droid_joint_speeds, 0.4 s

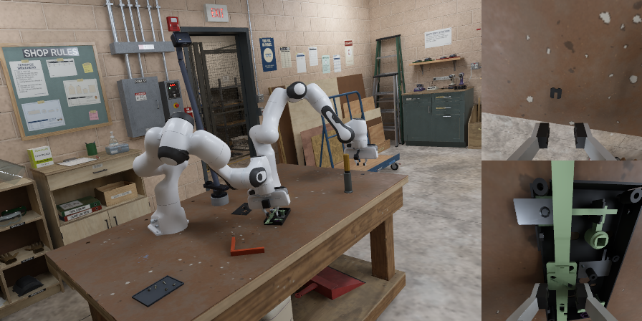R joints 151 -57 -118 133 -89 48 -17, 426 -34 30, 11 4 -99, 90 43 12, 30. L joints -70 33 21 118 -22 33 -111, 449 799 65, -1 0 -100, -98 -22 1, 29. Camera 1510 -1163 643, -73 66 -21, 69 72 -13

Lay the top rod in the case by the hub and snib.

[0.00, 0.00, -0.01, 0.01, -0.02, -0.01, 0.02, 0.72, 0.00, 0.00, 0.00, 0.00, 0.00, 0.00, 0.00, 0.64]
